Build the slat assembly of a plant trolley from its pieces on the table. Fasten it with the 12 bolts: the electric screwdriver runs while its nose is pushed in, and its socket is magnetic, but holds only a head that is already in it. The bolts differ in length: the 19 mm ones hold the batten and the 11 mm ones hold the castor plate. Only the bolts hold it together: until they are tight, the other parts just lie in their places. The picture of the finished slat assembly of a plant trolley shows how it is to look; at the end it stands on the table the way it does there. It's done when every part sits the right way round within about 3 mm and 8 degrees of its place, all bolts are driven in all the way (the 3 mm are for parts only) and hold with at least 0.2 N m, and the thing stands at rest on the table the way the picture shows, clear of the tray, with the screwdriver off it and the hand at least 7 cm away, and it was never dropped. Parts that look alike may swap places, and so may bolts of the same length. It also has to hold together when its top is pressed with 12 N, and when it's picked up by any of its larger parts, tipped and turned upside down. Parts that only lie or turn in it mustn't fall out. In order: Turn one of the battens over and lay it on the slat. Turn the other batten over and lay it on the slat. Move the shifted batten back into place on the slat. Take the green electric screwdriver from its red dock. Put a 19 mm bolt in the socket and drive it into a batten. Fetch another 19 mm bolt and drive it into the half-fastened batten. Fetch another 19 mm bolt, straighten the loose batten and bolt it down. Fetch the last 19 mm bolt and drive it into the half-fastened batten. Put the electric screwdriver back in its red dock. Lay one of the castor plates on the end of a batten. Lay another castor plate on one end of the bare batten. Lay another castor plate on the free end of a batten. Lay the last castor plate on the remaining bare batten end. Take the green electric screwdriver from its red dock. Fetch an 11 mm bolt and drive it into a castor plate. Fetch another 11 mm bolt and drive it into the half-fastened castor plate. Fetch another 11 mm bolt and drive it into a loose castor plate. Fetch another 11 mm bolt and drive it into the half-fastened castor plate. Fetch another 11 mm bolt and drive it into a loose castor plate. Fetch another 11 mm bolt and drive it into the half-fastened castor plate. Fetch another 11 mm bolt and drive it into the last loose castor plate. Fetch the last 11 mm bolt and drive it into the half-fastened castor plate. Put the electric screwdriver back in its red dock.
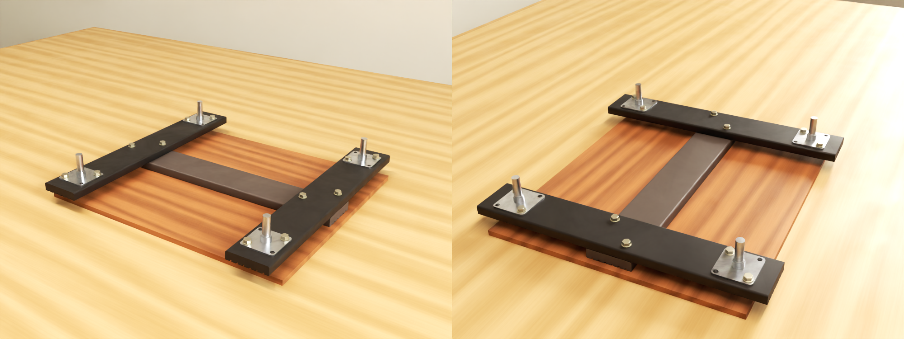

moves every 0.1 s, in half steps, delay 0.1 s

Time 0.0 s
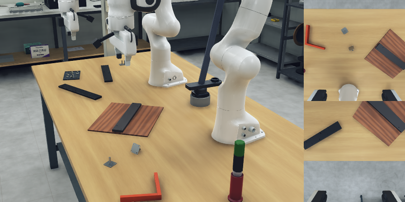C523 R406606694499600500538500407080e494534774 L471604592500600500462500593080e585532626

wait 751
R500504503500502500482
R499512509500506500500
R498526520500512500500
R500542532500518500500
R501560544500524500500
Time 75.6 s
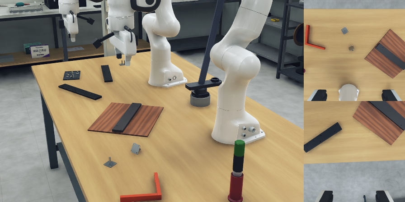C523 R406610697500600500531500405062e494534774 L471604592500600500462500593080e585532626

R498574555500530500500
R496582561500534500500
R495582563500536500500
R496580561500536500500
R496580561500534500500
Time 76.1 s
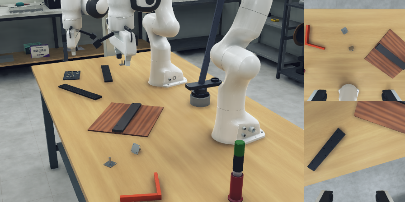C523 R405631712500600500501500400062e494534777 L471604592500600500462500593080e585532626

R496582561500534500500
R496584561502534501500
R496584561502534501500
R499582560499534502500
R498582562499536502500
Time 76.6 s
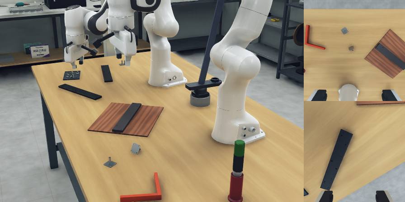C523 R404653728500600500469500405062e489535776 L471604592500600500462500593080e585532626

R498582562500536500500
R499582560500534500500
R499584558502530501500
R498582545502524501500
R499574529500516500500
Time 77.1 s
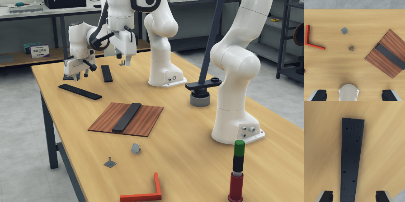C523 R404676744500600500441500420062e477539773 L471604592500600500462500593080e585532626

R500558514500508500500
R499540504
R500520500
R500508500
hold
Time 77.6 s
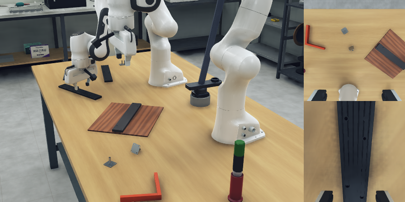C523 R404688747500600500436500423062e467546769 L471604592500600500463500593080e585532626

hold
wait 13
R499504502500502500500
R496512502
R495518504
R496520502
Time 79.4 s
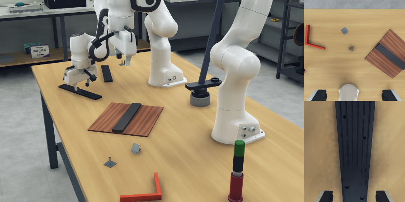C523 R403689747500600500436499423062e466547768 L471604592500600500462500593080e585532626

R499520502
R500520500
R500518500
R500516500
R500512500
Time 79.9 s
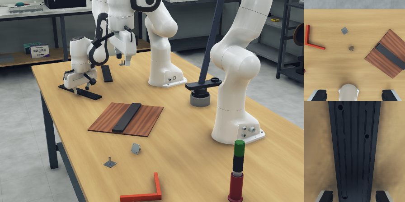C523 R402694748500600500436500423062e462550767 L471604592500600500462500593080e585532626

hold
hold
R500500500500500500460
R500500500500500500460
R500500500500500500460
R500500500500500500460
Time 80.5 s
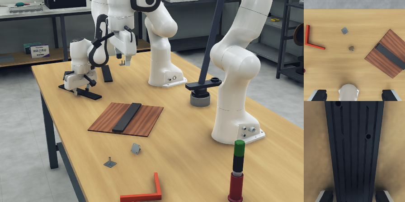C523 R402696748500600500436500423055e461551766 L471604592500600500462500593080e585532626

R500500500500500500490
R500500500500500500490
R500500500500500500490
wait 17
R500496500 L499502502502500501482
R500486500 L493506507505500503500
R500470500 L484514516514500508500
R500444500 L473528528524502514500
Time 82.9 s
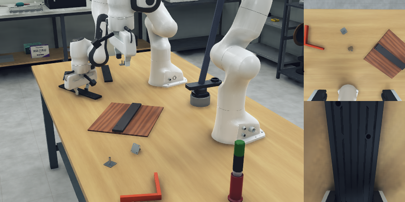C523 R403695748500600500436500423047e461550767 L470605592499600502462498593074e584532626

R500424497 L461540538534502521500
R502414490496498499500 L450550550545502527500
R508418474488492499500 L443558557550500530500
R517434444471478499500 L441560556554500531500
R525452415460468499500 L441560556554500531500
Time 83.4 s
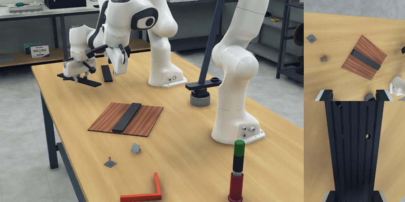C523 R403676745499600495438496422047e476540773 L459616604480591535468460586062e577532620

R530466401453466501500 L442558555554500528500
R529470396451466504500 L443556557556500525500
R529472396449466506500 L441556556558500521500
R530470394448466508500 L441558556561502521500
R530470394445468508500 L441556556561502521500
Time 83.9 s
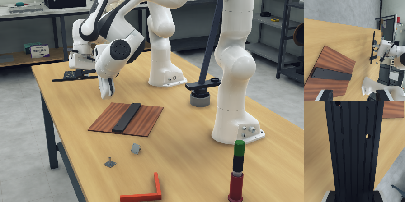C523 R411666720504589455466459416047e481538774 L443632619463556575483417553062e554535615

R530470391445470508500 L442554555561502518500
R529468393445472505500 L447546555554504513500
R530466394446474504500 L454540551544504511500
R529466396444476503500 L463524550530502509500
R532466395444478503500 L473514545518500505500
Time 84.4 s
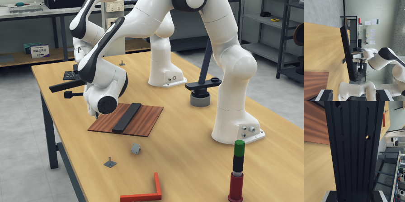C523 R419658691516558421491421440047e476540771 L429645634462508592498400508062e525551609

R531468397444478500500 L482504536
R530468401445480498500e432544489 L488502524503500500500
R528472412450484499500
R523476426457488499500 L499500504
R517484448470492498500
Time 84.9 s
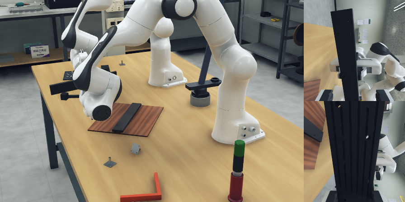C523 R427649664533515407501401484047e462550768 L424647643463499593500400499062e520555609

R509492470481496499500
R505496486
hold
hold
hold
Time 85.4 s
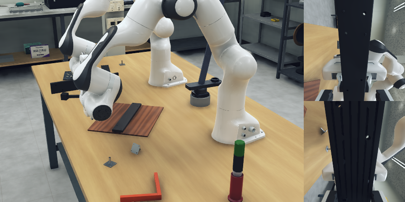C523 R430647656537501407501400500047e456555766 L424647642462499593500400499062e520555609

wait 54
L499500502
L496500509500496500500
L493500520497492500500
L494498525497492500500
L493500524498494499500
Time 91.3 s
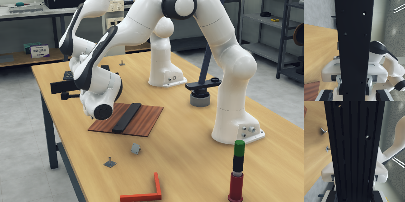C523 R430647656537501407501400499047e456555766 L423647644460500592500400500062e520555610

L492502521500496500500
L492500521
L493500517
L494500515
L496500509
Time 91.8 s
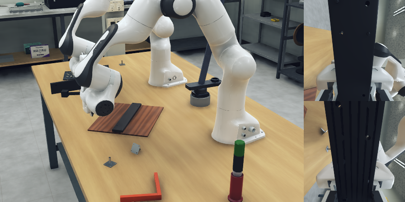C523 R430647656537501407501400499047e456555766 L421647650457500590500400500062e520555613

hold
L499500502
L499500502500500500460
L500500500500500500460
L500500500500500500460
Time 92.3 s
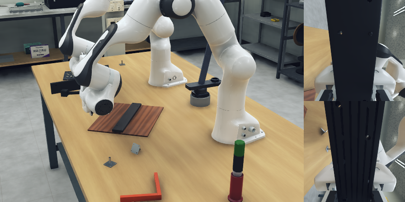C523 R430647656537501407501400499047e456555766 L421647652457500590500400500062e520555613

hold
L500500500500500500460
L500498500500500500490
L500498500500500500490
L500500500500500500490
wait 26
R500500500498500499515
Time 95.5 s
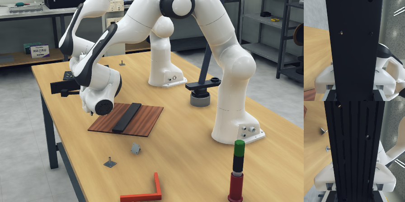C523 R430647656537501407501400500047e456555766 L421647652457500590500400500047e520555613

hold
hold
L500498500
hold
hold
R498500503 L500500497
